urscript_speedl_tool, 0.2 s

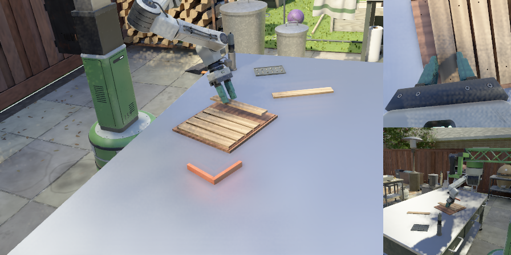R 78 729 1481, 31 86 -39, -68 -9 -73, 41. Base. Camera 1559, -5 50 87, 99 10 0

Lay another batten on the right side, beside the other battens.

speedl(in_tool([-0.023, -0.004, 0.041, -0.01, 0.01, -0.06]), a=5)
rq_move(159)
set_base([0.000, 0.000, 0.00])
